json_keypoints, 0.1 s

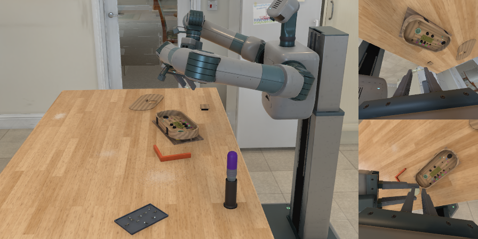R 470 -87 1045, 15 27 -95, -48 -82 -31, 22. L 468 -56 1012, -36 -60 -72, 82 -57 6, 41. Base. Camera 562 1777 1562, -3 -93 -36, -100 3 -1
{"right": {"points": [452.4, -119.1, 1159.3, 480.5, -69.8, 1051.5, 460.3, -104.4, 1038.6]}, "left": {"points": [511.7, 15.6, 1097.4, 493.1, -73.4, 1013.4, 443.5, -38.8, 1009.6]}, "base": [0.0, 0.0, 0.000]}

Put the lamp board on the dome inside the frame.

{"right": {"points": [452.3, -119.0, 1159.3, 480.5, -69.7, 1051.6, 460.2, -104.3, 1038.7]}, "left": {"points": [513.7, 5.6, 1099.8, 492.7, -84.8, 1019.1, 446.0, -57.7, 1019.0]}, "base": [0.2, 0.0, 0.000]}
